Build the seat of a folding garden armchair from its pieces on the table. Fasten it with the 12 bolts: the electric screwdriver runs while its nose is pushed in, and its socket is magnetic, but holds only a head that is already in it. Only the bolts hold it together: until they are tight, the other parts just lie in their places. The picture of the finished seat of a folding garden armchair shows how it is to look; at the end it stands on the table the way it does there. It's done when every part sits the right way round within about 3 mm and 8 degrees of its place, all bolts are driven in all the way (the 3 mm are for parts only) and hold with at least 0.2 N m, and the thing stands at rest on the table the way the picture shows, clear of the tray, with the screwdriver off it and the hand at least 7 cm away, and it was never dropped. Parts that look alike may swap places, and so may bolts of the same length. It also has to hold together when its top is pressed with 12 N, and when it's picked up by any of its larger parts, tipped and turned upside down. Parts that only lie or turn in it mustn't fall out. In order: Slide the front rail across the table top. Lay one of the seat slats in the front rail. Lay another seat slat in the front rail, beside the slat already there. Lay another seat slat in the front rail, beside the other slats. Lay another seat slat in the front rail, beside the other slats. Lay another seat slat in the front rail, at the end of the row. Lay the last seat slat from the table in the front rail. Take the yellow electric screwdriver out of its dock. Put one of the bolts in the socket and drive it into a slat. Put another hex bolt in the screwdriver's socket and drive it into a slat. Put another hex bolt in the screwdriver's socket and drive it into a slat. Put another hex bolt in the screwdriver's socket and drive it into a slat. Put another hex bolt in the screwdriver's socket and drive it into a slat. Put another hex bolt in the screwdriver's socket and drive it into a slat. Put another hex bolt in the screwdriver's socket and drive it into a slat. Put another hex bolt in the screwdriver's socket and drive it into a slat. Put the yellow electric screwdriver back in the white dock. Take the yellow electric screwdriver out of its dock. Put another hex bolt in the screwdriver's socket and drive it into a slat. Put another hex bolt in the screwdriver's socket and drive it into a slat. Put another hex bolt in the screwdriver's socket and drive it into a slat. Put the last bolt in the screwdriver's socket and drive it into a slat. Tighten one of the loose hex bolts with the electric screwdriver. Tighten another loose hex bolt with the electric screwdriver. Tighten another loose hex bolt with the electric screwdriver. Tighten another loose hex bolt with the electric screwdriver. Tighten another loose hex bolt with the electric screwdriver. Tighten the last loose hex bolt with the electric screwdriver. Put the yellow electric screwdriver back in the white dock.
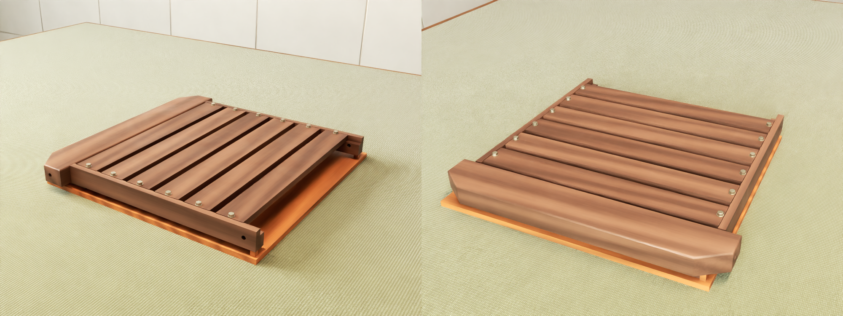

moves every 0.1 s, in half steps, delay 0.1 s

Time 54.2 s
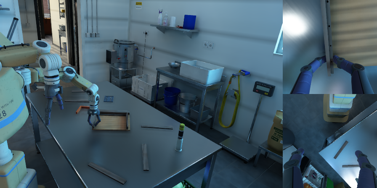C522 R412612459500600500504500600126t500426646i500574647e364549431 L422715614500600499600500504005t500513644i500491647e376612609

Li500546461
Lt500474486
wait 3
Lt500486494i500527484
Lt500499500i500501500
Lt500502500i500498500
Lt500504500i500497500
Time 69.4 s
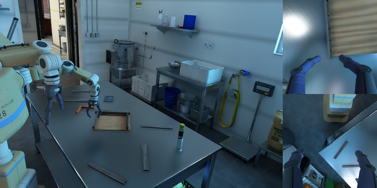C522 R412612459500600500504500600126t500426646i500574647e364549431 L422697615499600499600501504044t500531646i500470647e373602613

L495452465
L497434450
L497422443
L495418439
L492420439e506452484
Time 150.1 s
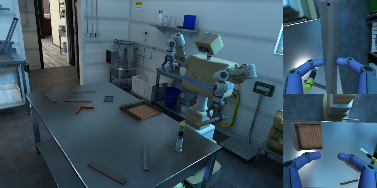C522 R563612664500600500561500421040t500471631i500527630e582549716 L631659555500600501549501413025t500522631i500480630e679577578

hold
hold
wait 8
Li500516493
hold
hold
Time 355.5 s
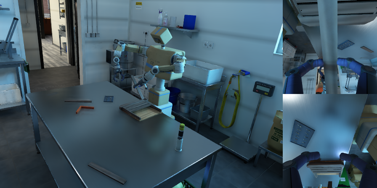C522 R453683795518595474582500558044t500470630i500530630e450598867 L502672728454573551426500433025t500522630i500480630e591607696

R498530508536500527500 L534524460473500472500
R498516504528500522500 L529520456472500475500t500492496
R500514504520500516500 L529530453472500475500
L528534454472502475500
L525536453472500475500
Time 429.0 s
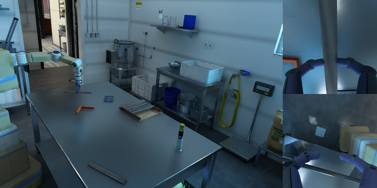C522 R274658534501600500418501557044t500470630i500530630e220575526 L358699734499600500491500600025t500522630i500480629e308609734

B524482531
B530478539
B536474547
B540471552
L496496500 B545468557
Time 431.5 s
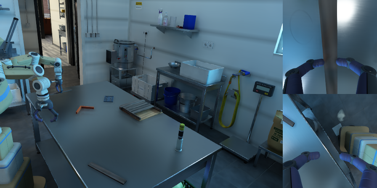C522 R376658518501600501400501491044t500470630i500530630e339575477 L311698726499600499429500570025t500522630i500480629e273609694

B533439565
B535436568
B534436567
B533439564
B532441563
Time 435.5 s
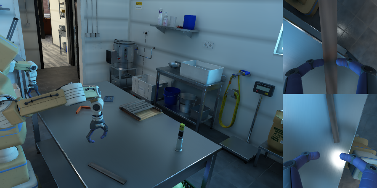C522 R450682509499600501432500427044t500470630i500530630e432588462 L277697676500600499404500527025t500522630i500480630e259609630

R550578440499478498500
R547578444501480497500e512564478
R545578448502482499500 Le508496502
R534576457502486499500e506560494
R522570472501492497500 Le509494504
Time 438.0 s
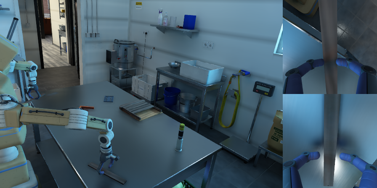C522 R465718491500600501449501414044t500470630i500530630e437616455 L277697676500600499404500527025t500522630i500480630e259609630

R498520497500498500500t500505499i500494499
R500520496t500508498i500490497
R499516498t500510496i500485494
R499510498t500510496i500486494
R499506498t500497502i500504503
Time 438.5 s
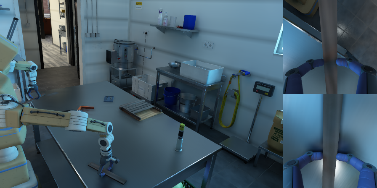C522 R465723491500600501449501414028t500477628i500522628e436619457 L277697676500600499404500527025t500522630i500480630e259609630

Rt500495503i500505504 Li500515492
R498504497i500506505
R498506497t500500501i500497501
Rt500505499i500491498
Rt500509497i500486495
hold
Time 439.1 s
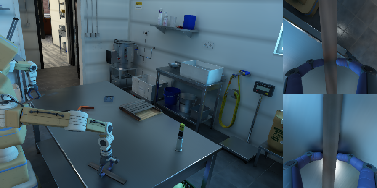C522 R465723492500600501449501414029t500476628i500522628e436620457 L277697676500600499404500527025t500522630i500480630e259608630

Rt500509498i500486496
hold
hold
Rt500510497i500486495
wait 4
R497504495
R498500497
R498494497
R498488497i500485494
R498482497
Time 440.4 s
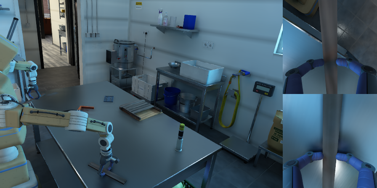C522 R465723492500600501449501414026t500478629i500521629e436619457 L277697676500600499404500527025t500522630i500480630e259609630

R498472497
R499464498
R502452499
R501444497
R500436496
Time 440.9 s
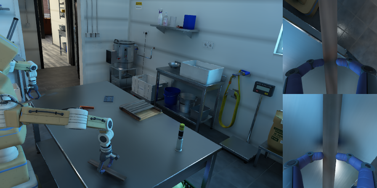C522 R465715492500600501449501414026t500478629i500521629e437614455 L277697676500600499404500527025t500522630i500480630e259609630

R497438495
R497444495
R500454496
R501466497
R499476498
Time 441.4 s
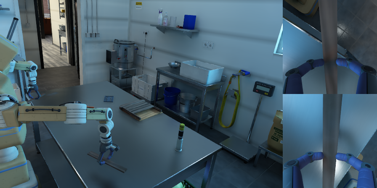C522 R465702491501600501449501414026t500478629i500521629e437605451 L277697676500600499404500527025t500522630i500480630e259609630

hold
R499496498
hold
hold
hold
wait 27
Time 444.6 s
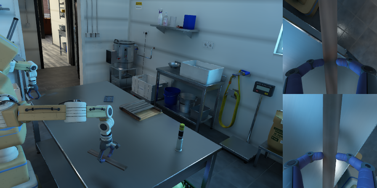C522 R465698491500600501449501414026t500478629i500521629e437604451 L277697676500600499404500527025t500522630i500480630e259609630

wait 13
R497494502 L505494492
R486480516 L520490480
R473466532 L537484469
R463458542 L551478461
R459456547 L559476455
R455452552 L561476454
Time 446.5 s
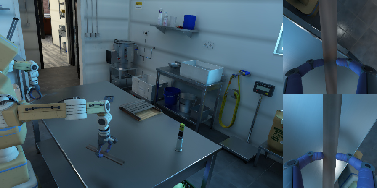C522 R460693498500600501449501414026t500478629i500521629e436601453 L284694671500600500404500527025t500522630i500480630e257608629

R454452551 L561476454
R454450551e485464543 L563474453e525482506
R456452547 L564474455
R456450547e480462546 L564472455e536474508
R457452548e476460548 L562474456
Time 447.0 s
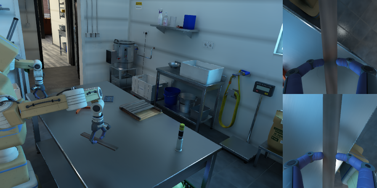C522 R449681512501600501449501414026t500478629i500521629e434593462 L301689659499600500404499527025t500522630i500480630e260605630

R458454550 L559476455e542474506
R458454550 L560478452
R459454547e468466546 L560476452e547474503
R457454544 L562476451
R456452542 L564474455e557470500
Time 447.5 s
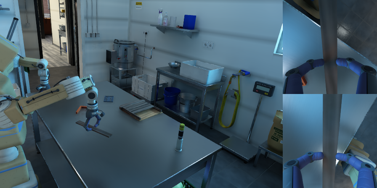C522 R438669526500600501449501414026t500478629i500520629e427583474 L317683648499600500404499527025t500522630i500480630e270598631

R460454542e461470544 L565474456
R469462534 L562472456
R477474524 L560474452
R488488510 L559474451e559470488
R497494502501500502500 L559474451
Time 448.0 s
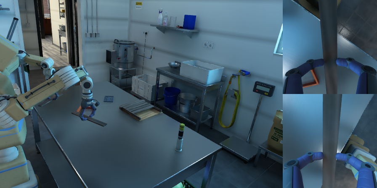C522 R429659536500600501449501414026t500478629i500520629e419576482 L333677637499600500404499527025t500522630i500480630e284592630

L562472451
L560476452e559482481
Re493496504 L559476455
L556474455
L557472452e559474470
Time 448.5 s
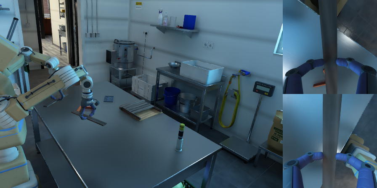C522 R429658537499600501449501414026t500478629i500520629e418576483 L349672625499600500404499527025t500522630i500480630e299585626

L557474452
L559472451
L557474452
L556474455e557486459
L558476456
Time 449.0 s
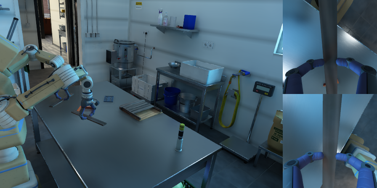C522 R429658537499600501449501414026t500478629i500520629e418575483 L365665612499600500404499527025t500522630i500480630e314580617

L561476454
L558478456e556490446
L546480464
L532484475
L515490486
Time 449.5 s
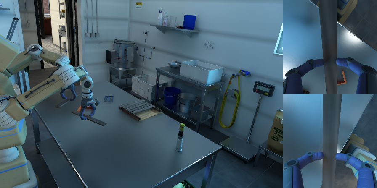C522 R429658537499600501449501414026t500478629i500520629e418575483 L380660602499600499404499527025t500522630i500480630e327576604

hold
hold
hold
hold
hold
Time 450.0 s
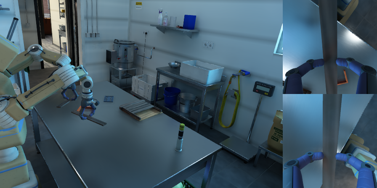C522 R429658537499600501449501414026t500478629i500520629e418575483 L382659600500600499404500527025t500522630i500480630e329576602

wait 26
Ri500485492 B500499500
B499495501
B498489503
B498483505
B497476506
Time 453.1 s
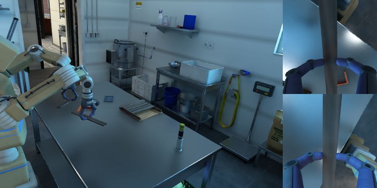C522 R430658535500600501450501413026t500478629i500520629e419575481 L383659598500600499404500526025t500522630i500480630e329576601

B496470508
B495465509
B494459511
B494455512
B493450513
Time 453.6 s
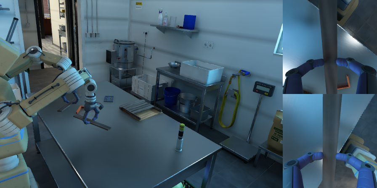C522 R437658524499600501452501412026t500478629i500520629e428575470 L388659586500600499403500524025t500522630i500480630e334576586

B493446514
B492441515
B491437516
B491433517
B491432518
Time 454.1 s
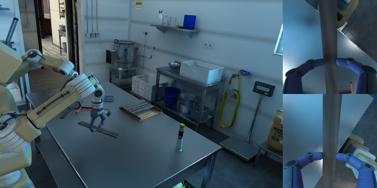C522 R452658503499600501458501409026t500478629i500520629e444575450 L399659562500600499402500518025t500522630i500480630e344576562

B491429519
B490426519
B490425519
B490425519
B490424520
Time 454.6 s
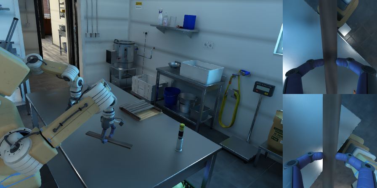C522 R471658479499600501464501407026t500478629i500520629e465575427 L414659534500600499401500511025t500522630i500480630e359576531

B491426520
B491427519
B490428518
B490428519
B491431518
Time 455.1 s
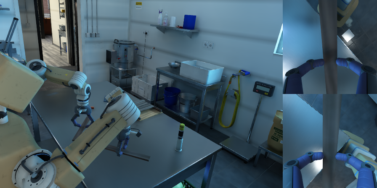C522 R492658456499600501471501404026t500478629i500520629e490575403 L431659507500600499400500504025t500522630i500480630e377576500

B492435517
B492437516
B492442515
B492446514
B493448514
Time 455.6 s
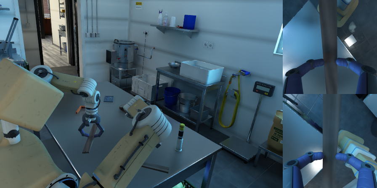C522 R511658438499600501476501403026t500478629i500520629e513575385 L447659485500600499400500498025t500522630i500480630e394576474

B494454512
B495460510
B495465509
B496470508
B496476506
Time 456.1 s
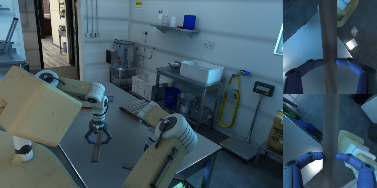C522 R524658427499600501480501402026t500478629i500520629e529575373 L459659471500600499400500494025t500522630i500480630e406576457

B497483504
B498488503
hold
hold
hold
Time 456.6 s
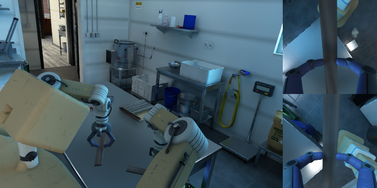C522 R528658423499600501481501402026t500478629i500520629e535575369 L463659467500600499400500493025t500522630i500480630e411576451

hold
hold
hold
hold
hold
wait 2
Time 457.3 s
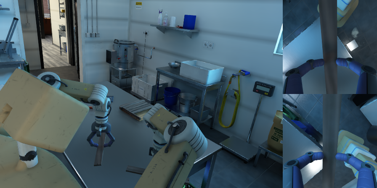C522 R528658423499600501481501402026t500478629i500520629e535575368 L462659467500600499400500493025t500522630i500480630e411576451

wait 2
B501497504
B503491511
B505484520
B507478528
B509472535
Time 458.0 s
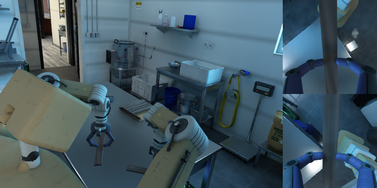C522 R529658425499600501484501401026t500478629i500520629e538575371 L462659467500600499401500490025t500522630i500480630e412576449

B511465543
B513459551
B515454558
B517450563
B519446568
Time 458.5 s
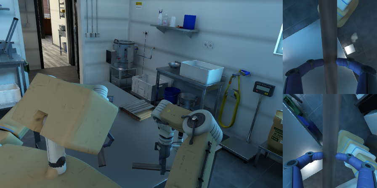C522 R535658435499600501501501400026t500478629i500520629e553575383 L462659465500600499404500473025t500522630i500480630e415576439

B521442574
B522438579
B523435582
B523434583
B524433586
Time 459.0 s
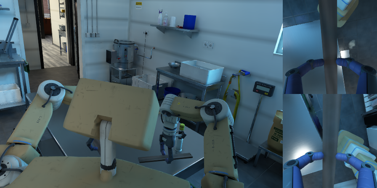C522 R541658453499600500528501404026t500478629i500520629e572575408 L462659462500600499414500448025t500522630i500480630e424576425

B525431588
B525433586
B525434584
B524435583
B523435582
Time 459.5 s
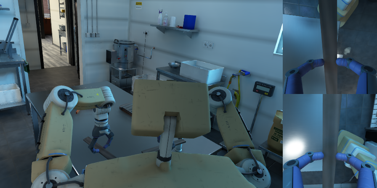C522 R542658473498600500553501415026t500478629i500520629e585575442 L464659460500600499432500427025t500522630i500480630e438576413

B522438578
B521441574
B519445569
B517451562
B515455557
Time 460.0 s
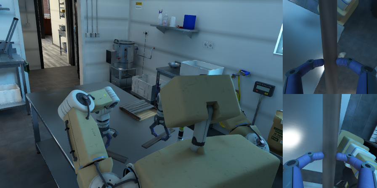C522 R536659494499600499577501436026t500478629i500520629e587575474 L466659458500600499458500409025t500522630i500480630e454576406

Ri500485493 B514459551
B511465544
B509472535
B507478528
B505485519
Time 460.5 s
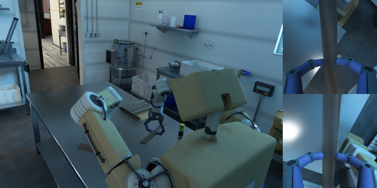C522 R530658505499600499587501450026t500478630i500520629e584575494 L467659457500600499474500403025t500522630i500480630e465576403

B503491511
hold
hold
hold
hold
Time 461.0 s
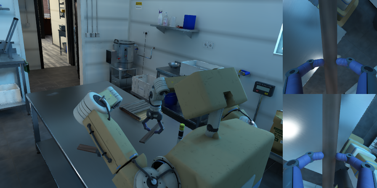C522 R528658507499600499589501454026t500478630i500520629e583575498 L467659457501600500478500402025t500522630i500480630e467576403

hold
hold
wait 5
B500498500
B499494501
B498488502
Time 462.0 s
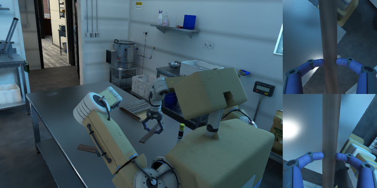C522 R528658507499600499589501454026t500478630i500520629e583575498 L467659457501600500478500402025t500522630i500480630e467576404

B497481503
B497476504
Rt500510495 B496470506
B495464507
B494459507
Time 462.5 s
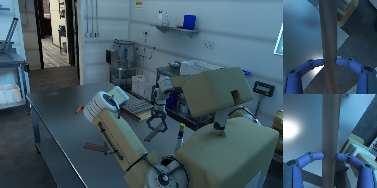C522 R534658511499600499589501454026t500478630i500520629e590575504 L474659460501600500479500402025t500522630i500480630e476576408

B494455508
B493449509
B493444510
B492441510
Ri500486493 B492437510
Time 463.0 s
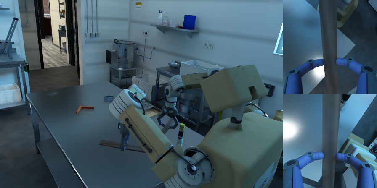C522 R553658524499600499590501457026t500478630i500520629e608575518 L494659471501600500482500402025t500522630i500480630e497576418

B491435511
B491432512
B490428513
B490426513
B490426513
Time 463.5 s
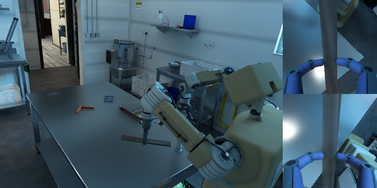C522 R575658540499600499592501461026t500478630i500520629e633575538 L518659485501600500486500401025t500522630i500480630e526576434

B490425513
B490425513
B491426512
B490424513
B490428513
